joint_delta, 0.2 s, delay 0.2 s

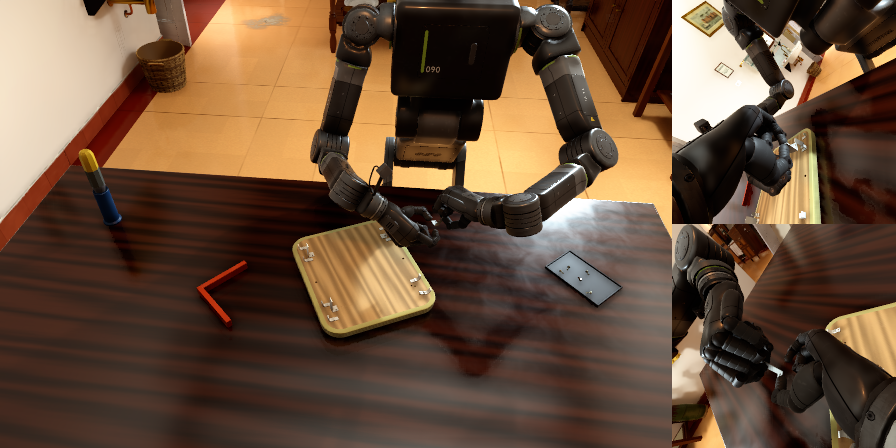R joints 19 14 -14 97 73 -80 32, 410 -21 121, -49 79 -37, 86 39 -32, 13, tips 17 27 106, 18 67 108, 7 44 74, -10 40 66, -22 39 59. L joints 57 19 -58 71 116 -90 -102, 407 -11 140, -15 -47 -87, 74 53 -42, 0, tips 17 -39 106, 19 -51 108, 6 -45 63, -10 -43 56, -21 -42 51. Torso joints 307. Base. Camera 1300 -152 943, -73 -8 -68, -10 99 -1

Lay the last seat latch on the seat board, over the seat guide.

R505507508493511494494501t500500500i500501500m500500500r500499500l500500500 L500500500501500500500500t503487493i503513490m500500500r500500500l500500500 B500500500
